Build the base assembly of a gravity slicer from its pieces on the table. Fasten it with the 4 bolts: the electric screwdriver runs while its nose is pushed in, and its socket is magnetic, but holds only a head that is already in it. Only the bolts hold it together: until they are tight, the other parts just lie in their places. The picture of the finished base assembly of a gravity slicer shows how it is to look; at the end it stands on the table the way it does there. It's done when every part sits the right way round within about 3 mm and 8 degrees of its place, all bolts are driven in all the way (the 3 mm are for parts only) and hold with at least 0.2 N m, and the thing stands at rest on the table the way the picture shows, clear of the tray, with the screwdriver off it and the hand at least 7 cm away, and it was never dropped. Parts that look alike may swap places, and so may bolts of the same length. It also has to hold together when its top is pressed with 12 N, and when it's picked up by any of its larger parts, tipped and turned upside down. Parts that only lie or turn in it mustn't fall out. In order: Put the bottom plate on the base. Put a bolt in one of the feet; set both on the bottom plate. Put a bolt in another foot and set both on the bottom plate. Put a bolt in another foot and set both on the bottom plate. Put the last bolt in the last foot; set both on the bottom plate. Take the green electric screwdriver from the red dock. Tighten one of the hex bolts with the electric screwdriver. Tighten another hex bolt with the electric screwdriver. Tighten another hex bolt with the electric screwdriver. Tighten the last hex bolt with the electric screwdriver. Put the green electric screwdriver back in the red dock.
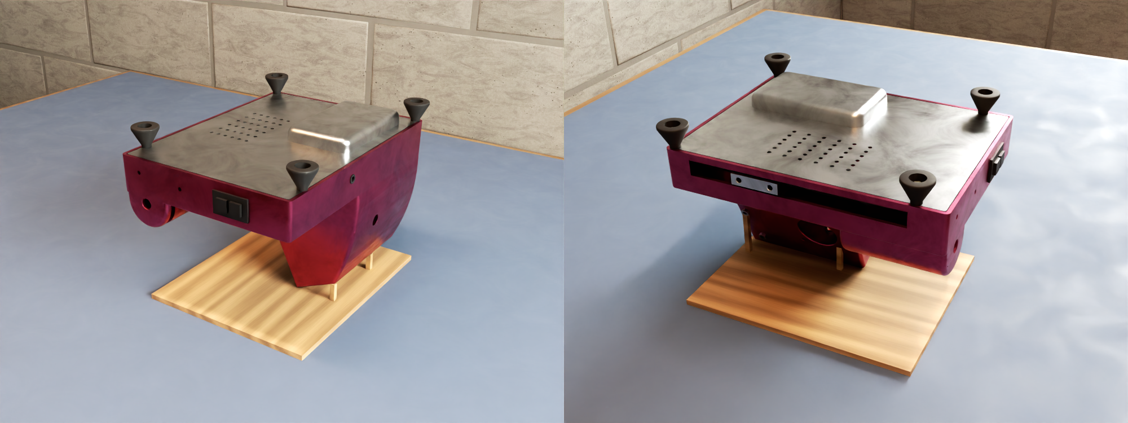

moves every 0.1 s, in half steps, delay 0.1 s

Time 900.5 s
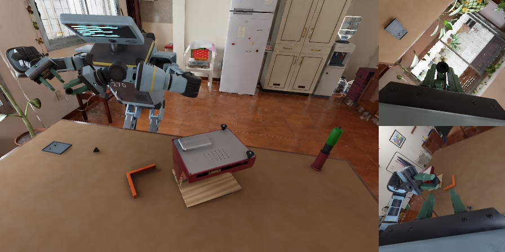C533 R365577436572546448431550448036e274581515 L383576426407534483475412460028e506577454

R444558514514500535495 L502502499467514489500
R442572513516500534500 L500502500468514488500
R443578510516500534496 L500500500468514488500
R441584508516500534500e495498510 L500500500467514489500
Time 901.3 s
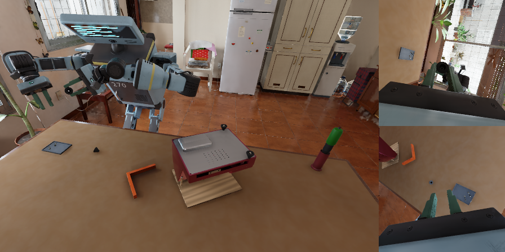C533 R341610441539585464413521456027e272582518 L384577426410541485458410514028e504577453

R466602506515500529503e507514486 L502502499470516489500
R470600505514500528500 L502500499467516489500
R471596504514500525495 L503502497468518491500
R480586501511500522500 L502502499468518491500
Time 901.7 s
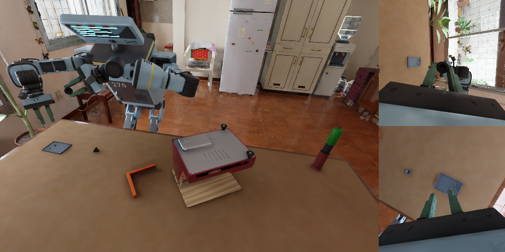C533 R334632442520594474410508458028e274586515 L384577425411544486454420540028e503577452

R487574498510498518500 L500502500470518489500e497492500
R492566499508500512500 L500500500470518489500
R494562500504500507500 L502502499470518489500
R497550503 L502506499470518489500
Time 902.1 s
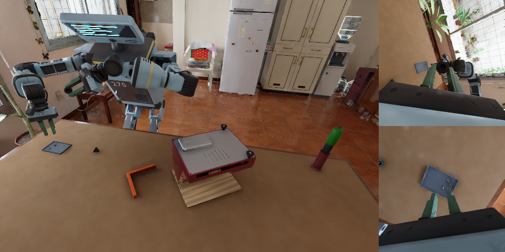C533 R331648442509598481409501458024e276591511 L384578425413548488456436563028e502576452

R500528503 L502500499468518491500
R500514503 L503500500469520492500
L502502499471520491500
L502502499470520489500
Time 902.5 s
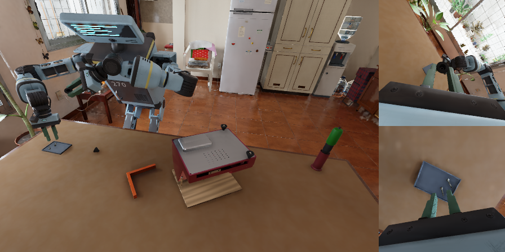C533 R331654442509598481409500458024e277592511 L385578425414551489463456582028e501576452

L500500500468520491500
L500500500471520491500
L502502499471520491500
L502502499471522491500
